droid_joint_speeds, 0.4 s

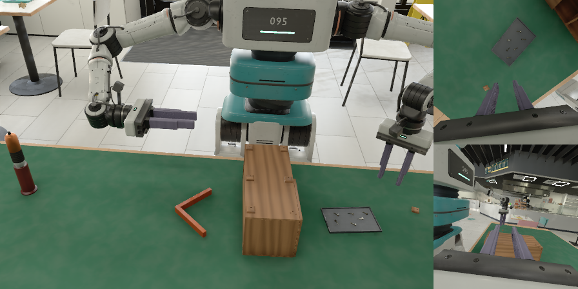R joints 27 73 -47 92 -12 76 -109, 386 -220 267, 0 100 0, 100 0 0, 34. L joints 76 75 -92 118 -100 79 11, 368 349 108, -1 0 -100, -54 -84 0, 40. Torso joints 390. Base. Camera 1275 -68 813, -82 -8 -57, -10 99 1

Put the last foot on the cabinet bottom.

[0.00, 0.00, 0.00, 0.00, 0.00, 0.00, 0.00, 0.74, -0.22, 0.16, -0.04, -0.48, 0.01, -0.34, -0.13, 0.69, 0.000, 0.000, 0.000, 0.000]
